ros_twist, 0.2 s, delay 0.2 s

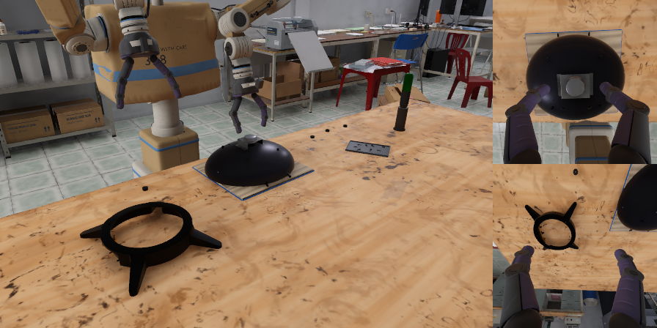R 458 -241 301, 26 0 -97, 0 100 0, 126, tips 0 -74 146, 0 74 147. L 430 88 151, 26 0 -97, 3 -100 1, 81, tips 0 49 146, 0 -49 147. Base. Camera 1297 -578 542, -72 54 -43, 60 80 0

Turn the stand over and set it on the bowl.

right_twist: {linear: {x: 0.000, y: 0.000, z: 0.000}, angular: {x: 0.00, y: 0.00, z: 0.00}}
right_gripper: {position: 0.126}
right_thumb: {thumb_x: 0.000, thumb_y: 0.000, thumb_z: 0.000}
right_index: {index_x: 0.000, index_y: 0.000, index_z: 0.000}
left_twist: {linear: {x: -0.001, y: 0.001, z: 0.022}, angular: {x: 0.00, y: 0.00, z: 0.00}}
left_gripper: {position: 0.081}
left_thumb: {thumb_x: 0.000, thumb_y: 0.000, thumb_z: 0.000}
left_index: {index_x: 0.000, index_y: 0.000, index_z: 0.000}
cmd_vel: {linear: {x: 0.000, y: 0.000}, angular: {z: 0.00}}
